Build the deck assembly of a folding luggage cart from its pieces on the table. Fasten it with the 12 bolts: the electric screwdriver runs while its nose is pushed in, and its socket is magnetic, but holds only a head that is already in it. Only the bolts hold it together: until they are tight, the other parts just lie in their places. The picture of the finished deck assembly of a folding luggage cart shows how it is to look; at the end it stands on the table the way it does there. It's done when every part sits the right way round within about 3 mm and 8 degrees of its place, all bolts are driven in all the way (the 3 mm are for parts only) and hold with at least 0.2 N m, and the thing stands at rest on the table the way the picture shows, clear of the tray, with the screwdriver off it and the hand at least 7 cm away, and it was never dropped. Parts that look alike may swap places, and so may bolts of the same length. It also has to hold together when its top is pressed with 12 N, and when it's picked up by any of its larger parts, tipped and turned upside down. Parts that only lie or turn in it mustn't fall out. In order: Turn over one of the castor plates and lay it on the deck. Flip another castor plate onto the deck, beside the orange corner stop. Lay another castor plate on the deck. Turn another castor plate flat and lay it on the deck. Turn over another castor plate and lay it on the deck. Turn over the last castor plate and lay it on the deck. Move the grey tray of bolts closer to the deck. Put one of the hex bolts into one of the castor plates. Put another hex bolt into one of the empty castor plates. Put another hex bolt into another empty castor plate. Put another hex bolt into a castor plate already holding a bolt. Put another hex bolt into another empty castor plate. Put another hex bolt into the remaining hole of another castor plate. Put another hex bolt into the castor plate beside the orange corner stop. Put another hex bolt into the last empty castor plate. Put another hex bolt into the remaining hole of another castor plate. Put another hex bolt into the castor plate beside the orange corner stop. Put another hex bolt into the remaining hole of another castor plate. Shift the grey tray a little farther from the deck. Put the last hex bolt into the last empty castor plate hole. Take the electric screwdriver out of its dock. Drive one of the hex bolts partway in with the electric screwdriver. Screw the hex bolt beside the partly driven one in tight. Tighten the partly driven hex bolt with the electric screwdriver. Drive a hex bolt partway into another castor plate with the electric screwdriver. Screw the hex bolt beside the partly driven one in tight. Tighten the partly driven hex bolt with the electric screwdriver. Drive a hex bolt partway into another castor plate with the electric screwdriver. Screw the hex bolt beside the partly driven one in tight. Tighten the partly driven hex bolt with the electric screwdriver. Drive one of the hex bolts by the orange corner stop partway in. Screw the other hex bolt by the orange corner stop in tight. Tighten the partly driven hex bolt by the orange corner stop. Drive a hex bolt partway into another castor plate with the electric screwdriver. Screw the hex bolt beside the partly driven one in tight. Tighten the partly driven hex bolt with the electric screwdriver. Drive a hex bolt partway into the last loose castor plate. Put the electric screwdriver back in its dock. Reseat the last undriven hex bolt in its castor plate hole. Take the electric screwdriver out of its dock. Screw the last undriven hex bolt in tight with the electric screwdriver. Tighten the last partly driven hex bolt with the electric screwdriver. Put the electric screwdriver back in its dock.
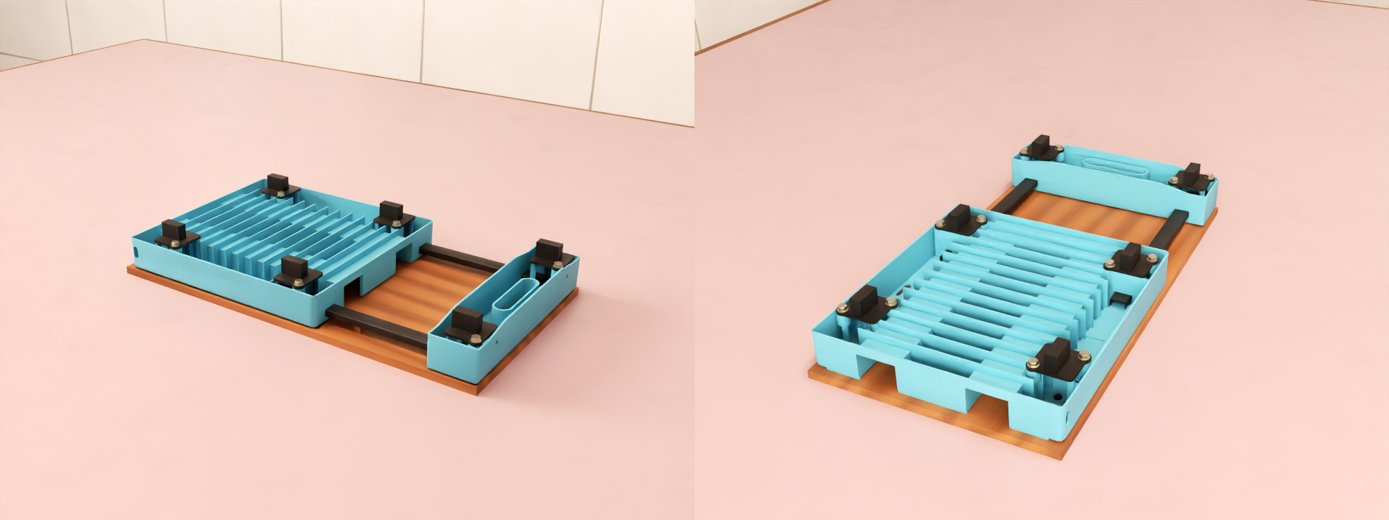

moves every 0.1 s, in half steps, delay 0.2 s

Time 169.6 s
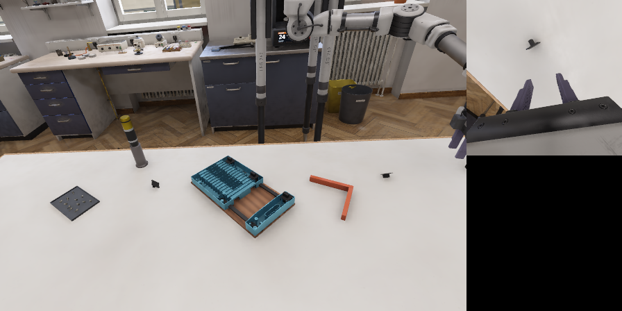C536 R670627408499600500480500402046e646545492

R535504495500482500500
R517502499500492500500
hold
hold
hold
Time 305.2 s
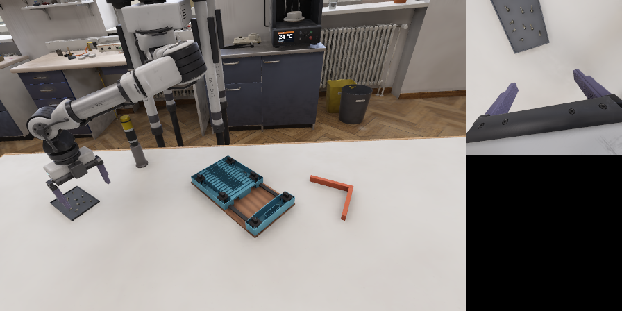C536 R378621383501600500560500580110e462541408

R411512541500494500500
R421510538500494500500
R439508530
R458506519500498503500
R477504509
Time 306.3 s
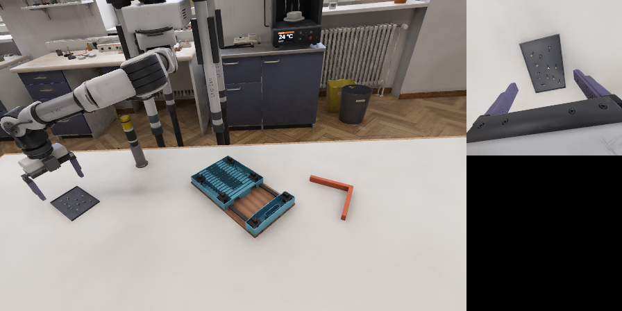C536 R354624394500600500556500583110e441544402

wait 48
R500504500
R502512501
R503526503
R503542503
R502552504
R502554501500502500500
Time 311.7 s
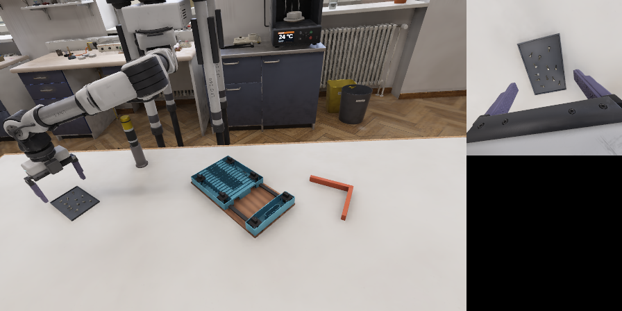C536 R354629395500600500556500583110e441547401

R502550501
R500540500
R500530500
R500518500
R500510500
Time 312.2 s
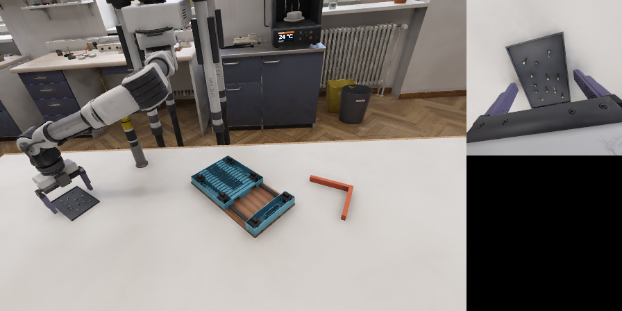C536 R354641395500600500557500582110e439553401

hold
hold
R500498500500500500460
R500498500500500500460
R500500500500500500460
hold
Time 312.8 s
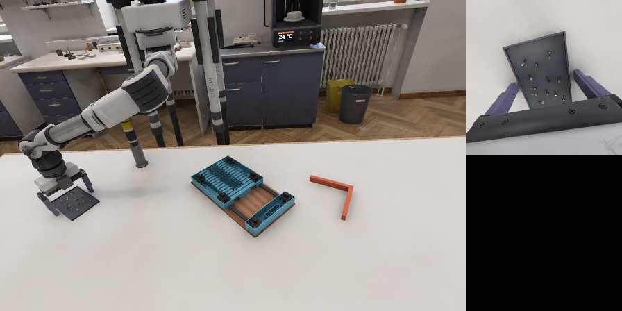C536 R354642395500600500557500582110e439554401

R500500500500500500460
R500500500500500500460
R500500500500500500490
R500500500500500500490
R500500500500500500490
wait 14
R500496500
R502488501
R507474498
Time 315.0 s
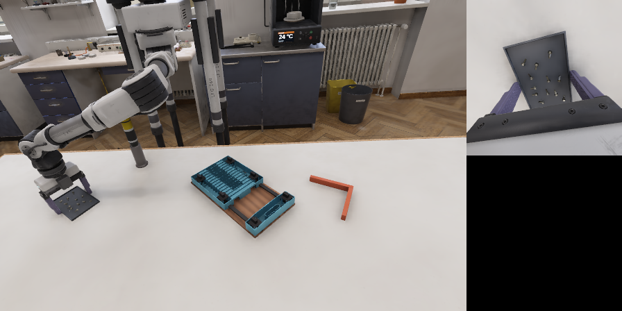C536 R354642395500600500557500582096e439554401

R521458491500498500500
R540448484500496500500
R560454478498494499500
R574466474498490499500
R580478470500488500500
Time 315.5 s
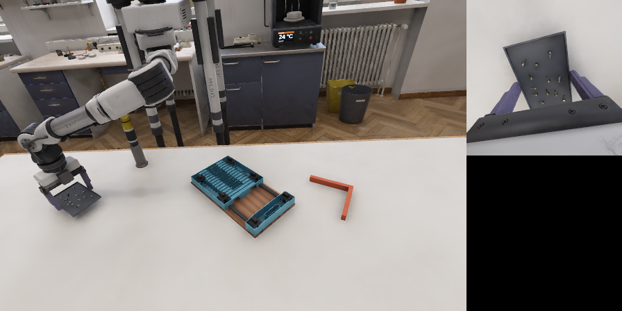C536 R362634392500600500555500584096e448548403

R581482469500490500500
R580486470500490500500
R578488472500490500500
R581492472500490500500
R581494472500490500500
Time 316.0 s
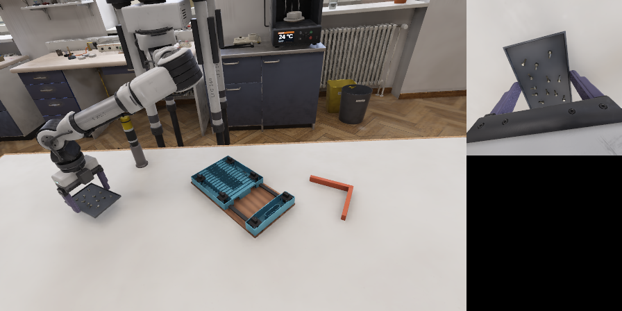C536 R383631384500600500546500589096e466544409

R581496472500490500500
R581498469500490500500
R581498469498490499500
R580498470498490499500
R581498472500492500500
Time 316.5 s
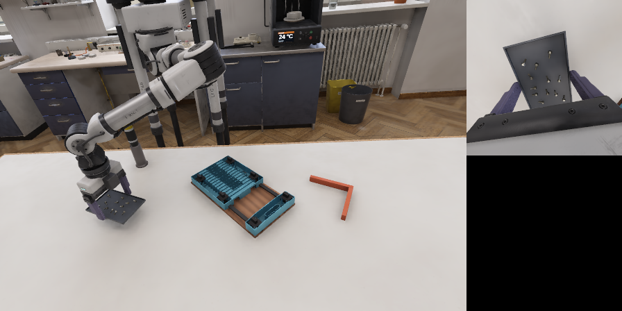C536 R405631376500600500538500593096e480544418

R581500472500492500500
R580504470500490500500
R580506470500490500500
R580506470500492500500
R574506474498492499500
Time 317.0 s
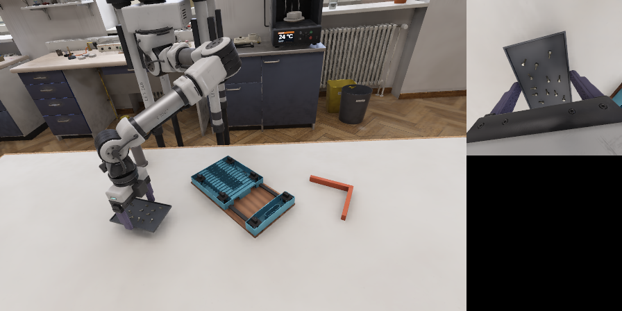C536 R426633368500600500530500595096e489545425

R563506477498492499500
R548510483500494500500
R526518491
R509522495
R500518500
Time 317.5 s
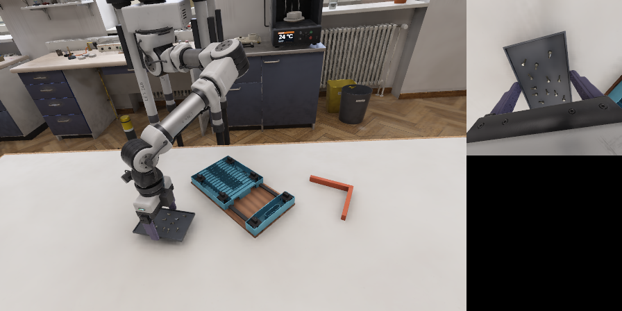C536 R441638363500600500525500597096e494548429

R499512502
R500506500
R500500500
R500496500
hold
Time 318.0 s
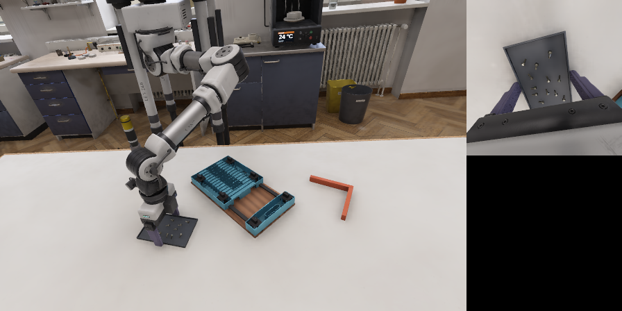C536 R441642362500600500525500597096e493550428

hold
hold
hold
hold
hold
R500502500500500500514
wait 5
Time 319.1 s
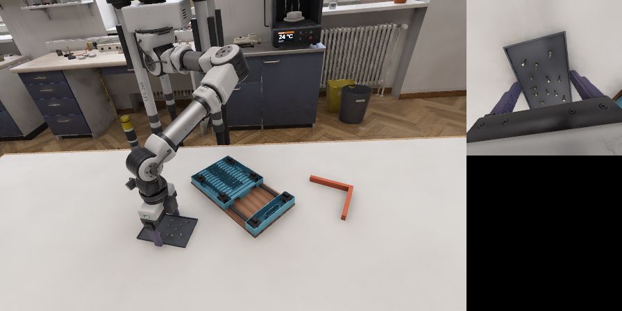C536 R441642362500600500525500597109e493550428

R499498502
R499494502
R500486500
R501480498
R500472500
R502458501
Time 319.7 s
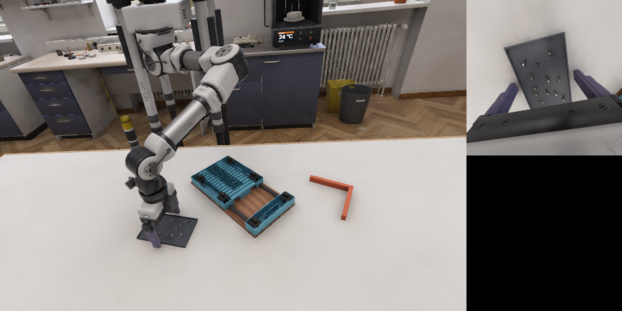C536 R441641362500600500525500597110e493549429

R502448501
R500442500
R497448500
R498462499
R500478500
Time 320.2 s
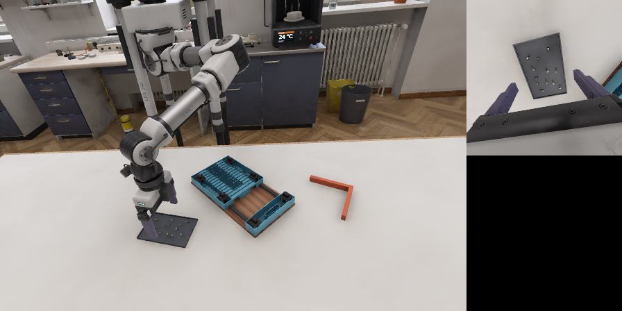C536 R441628363500600500525500597110e494542431

hold
hold
hold
hold
hold
hold
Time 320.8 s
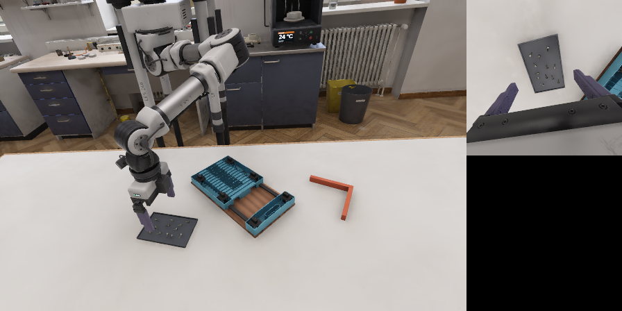C536 R441624362500600500525500597110e494540431

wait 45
R500498500499498502460
R501496498499496504460
R503500497498490514460
R505508497497480526500
R507518495496470539460
R506526492499464548460
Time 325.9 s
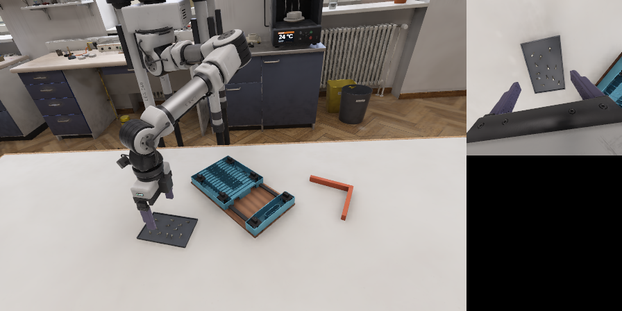C536 R441625362490599498517503599083e498543435

R506534492500462552460
R506536492503466549460
R505530494503472539460
R504522495502482528500
R501514498501490517460
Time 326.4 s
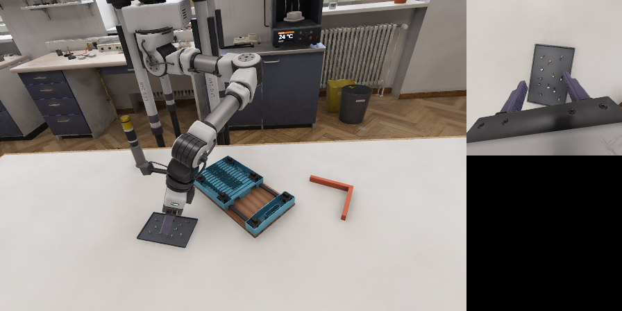C536 R443632360452587490484502599056e507564447

R501508498502496507473
R500502500
hold
hold
hold
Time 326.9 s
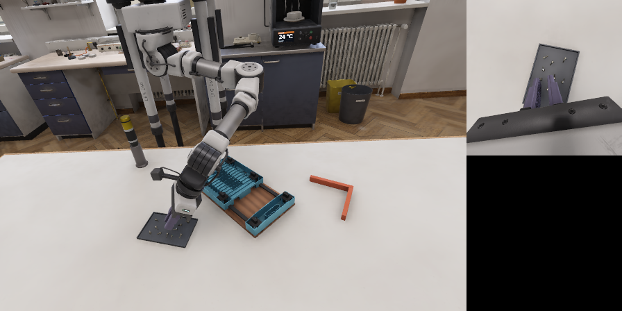C536 R443634360446583489480500598015e507568449

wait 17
R496502499
R488504498
R477506496
R470510493
R468516491
R472520493
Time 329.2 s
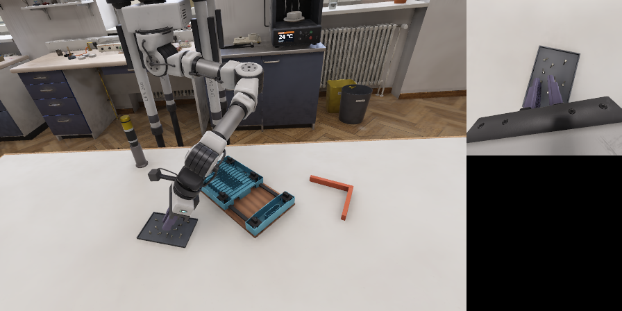C536 R440635359446583489480500598015e506569447

R483518496500502500500
R493516499
R500512500
R500506500
R500504500
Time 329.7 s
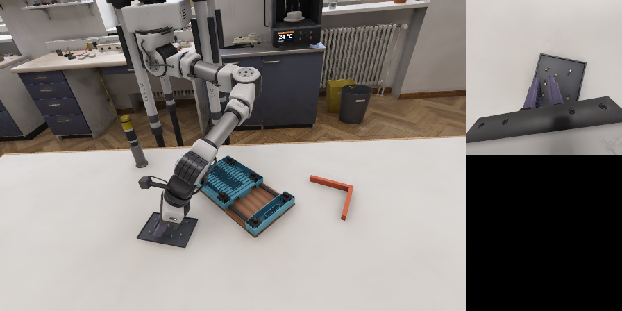C536 R435640358445583490481500598015e504571444

R500504500500500500485
hold
hold
hold
hold
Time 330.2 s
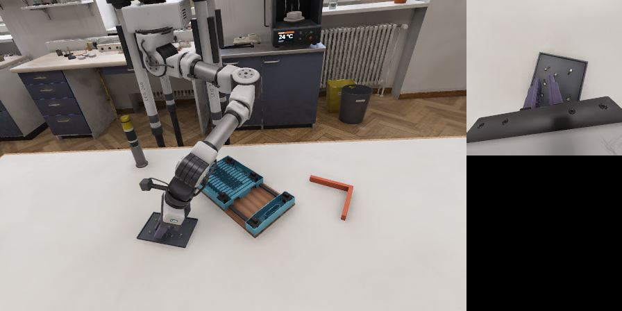C536 R435641358445583490481500598015e504572444

hold
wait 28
R500498500
R500490500
R502476501
R510460506502496501500
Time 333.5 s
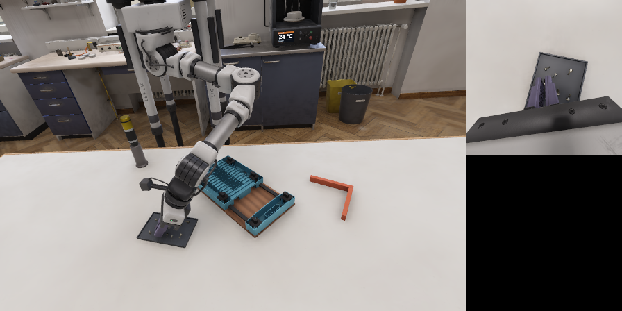C536 R435640358445583490481500598006e504571444

R518448513504490501500
R529450522516472503500
R537458528529454503500
R541468529533442504500
R541476529533440504500
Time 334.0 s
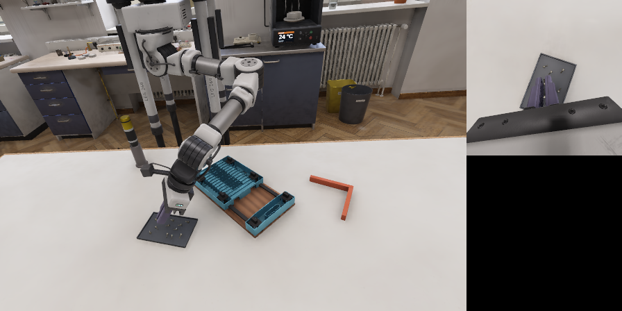C536 R441628362446584488462489592006e508562450

R538482529533440507500
R538486529533440507500
R541488529532440509500
R542490530530440507500
R544492532530440507500
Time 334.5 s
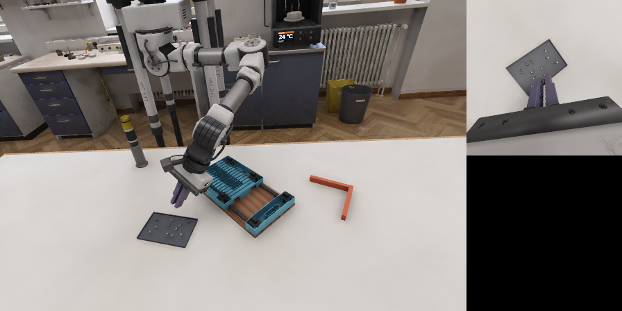C536 R451623370449585484422463551006e513551461

R544492532532440509500
R546494533531440510500
R546494533529440509500
R547498534529438509500
R547498534529438509500
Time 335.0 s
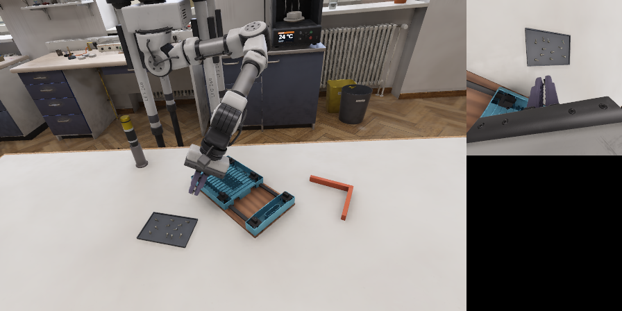C536 R463621378453586481414450491006e515541472

R547500534529438512500
R547500534527440512500
R547502534527440512500
R547500534527438512500
R549502535528438513500e498480537
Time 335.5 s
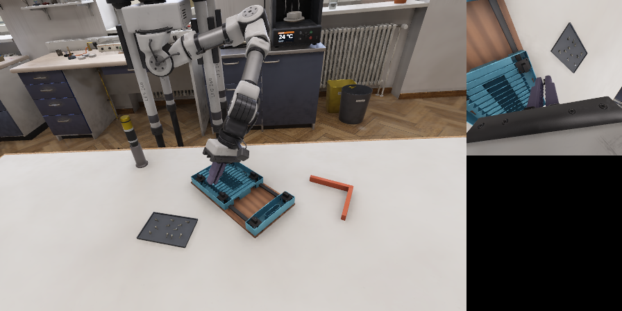C536 R476621387456587477441453435006e514531481

R549504535525438513500e501496543
R550506534525438513500e501502545
R550506534525438513500e501502543
R549506535524438515500
R549508535524438515500e498500540
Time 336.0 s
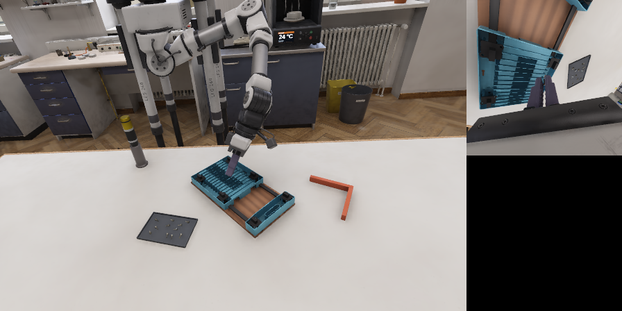C536 R489622396459587473494468405006e514529492

R549508535524438515500
R549508535523438516500e498510540
R544510532521444515500
R538512529517452514500e497502526
R529508522512464510500
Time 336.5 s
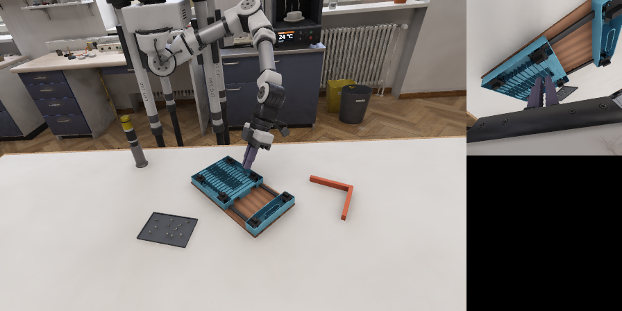C536 R502625406463588470549491413006e513529502

R520506514508476506500
R510502506505488504500
R505502504
hold
R500500500500500500500
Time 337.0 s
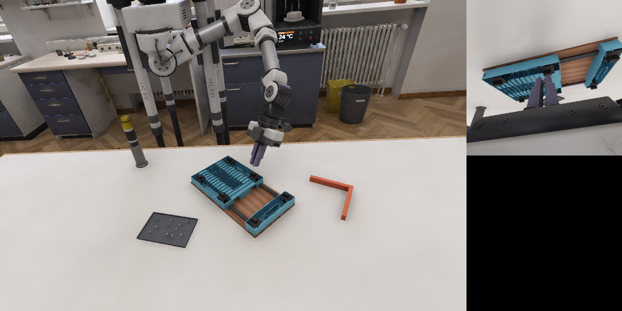C536 R506626409464588468566500425006e512529504

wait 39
R500502500
R502510501
R503518500
R503524500501498498500
R501526498
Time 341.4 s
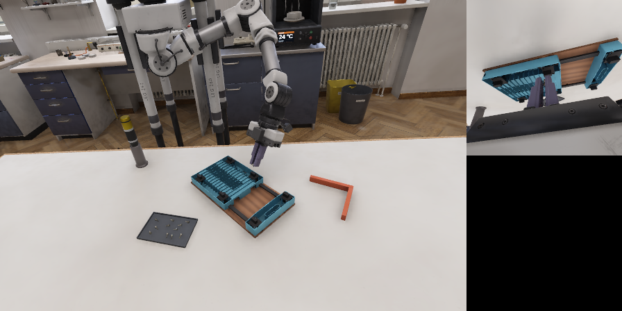C536 R506627409464588468566500425006e513530504

R500522500
R500514500
R500508500
R500506500
hold
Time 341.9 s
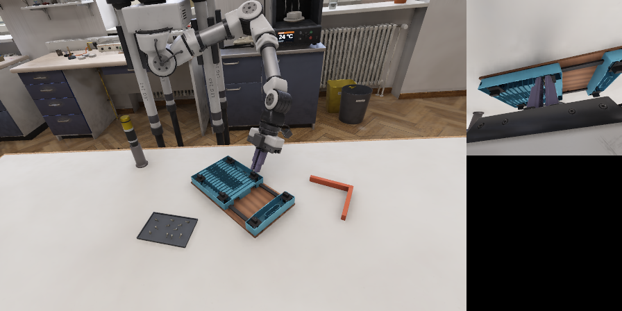C536 R507632409464588469566500425006e513532502

R500502500
R500502500
hold
hold
hold
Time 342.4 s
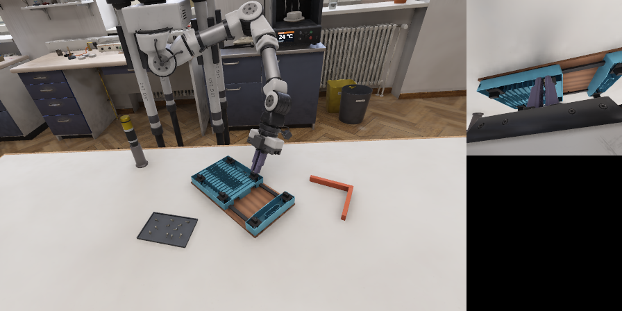C536 R507633409464588469566500425006e514532502

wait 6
R498500499
R498500499500502500514
R500500500500502500504
R500500500
hold
hold
hold
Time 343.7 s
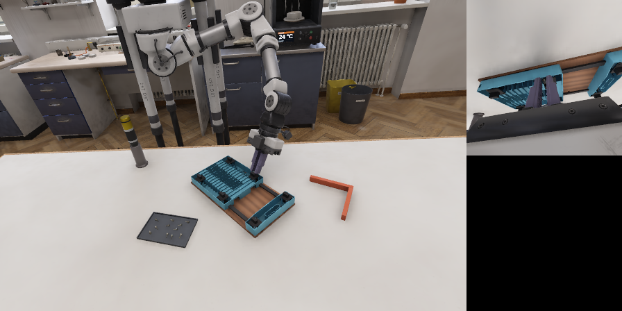C536 R507633409464588469566500425010e514532502

hold
hold
hold
hold
hold
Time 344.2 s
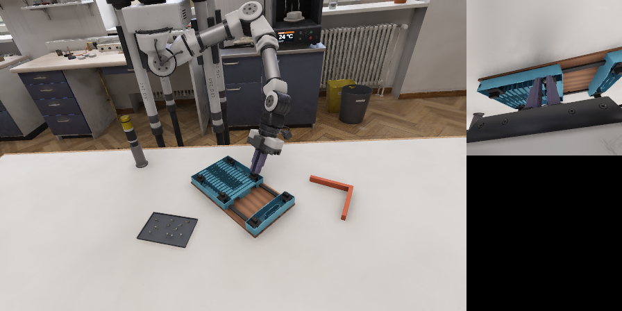C536 R506633409464588469566500425010e514532502

hold
hold
hold
hold
hold
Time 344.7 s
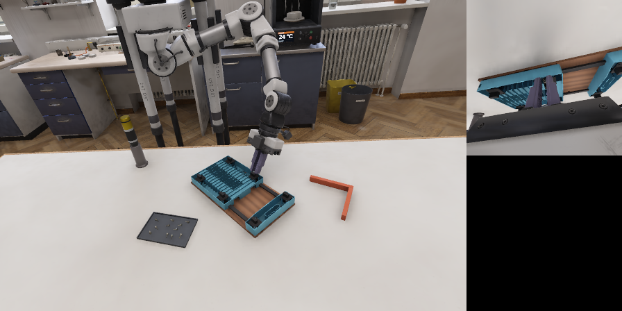C536 R506633409464588469566500425010e514532502

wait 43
R500494500
R500484500
R495468496
R489456485500500497500e496486507
R479454466502502488500e498490493
R471464444506506477500e499486460
R468476426509510468500e501486428
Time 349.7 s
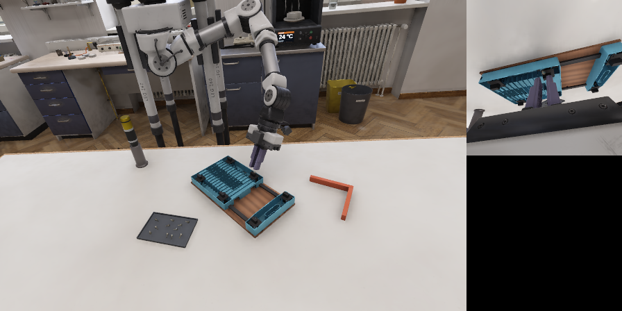C536 R505626407466589469566499425010e513529502

R470484417511510465500e504494412
R470490415511510465500e503510403
R468494413511510465500e495508391
R465498414511510465500e485506383
R464500415511510465500e475508380
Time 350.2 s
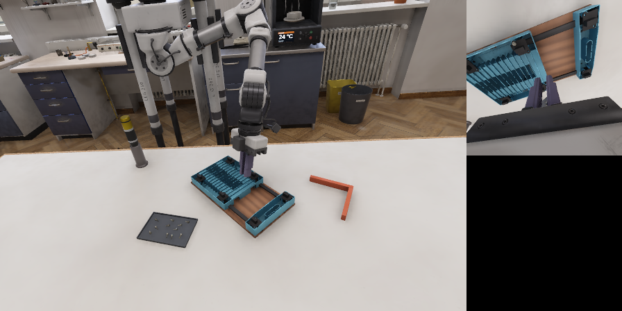C536 R497621387491597479557488419010e513529479

R460504423513510466500
R455506429515510466500
R450506435515512466500
R443508444514512468500e441514390
R435508456516510469500e442530402
